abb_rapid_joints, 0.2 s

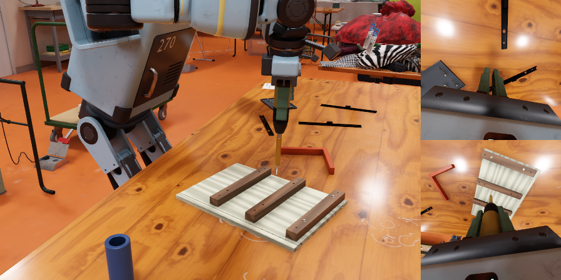R joints 123 53 -100 90 -77 85 22, 530 -317 218, -5 13 -99, 23 -96 -14, 32. L joints 77 70 -72 123 -106 67 47, 405 280 76, 11 -24 -96, -9 -97 23, 7. Torso joints 431. Base. Camera 730 -1104 471, -39 84 -37, 91 41 -2
T_ROB_R: MoveAbsJ [123.4,53.4,-100.2,90.5,-76.6,85.5,22.2], vmax, fine, tool0;
T_ROB_R: g_MoveTo 32.0;
T_ROB_L: MoveAbsJ [77.2,70.0,-72.5,123.3,-106.2,67.2,47.4], vmax, fine, tool0;
T_ROB_L: g_MoveTo 7.4;
Set_torso [430.5];
Set_base [0.0,0.0,0.0];

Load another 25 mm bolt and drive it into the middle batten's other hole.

T_ROB_R: MoveAbsJ [124.3,58.5,-100.9,93.7,-82.4,86.9,15.9], vmax, fine, tool0;
T_ROB_R: g_MoveTo 0.0;
T_ROB_L: MoveAbsJ [74.9,75.0,-72.7,127.3,-108.8,69.9,61.9], vmax, fine, tool0;
T_ROB_L: g_MoveTo 8.7;
Set_base [0.1,-0.2,0.0];
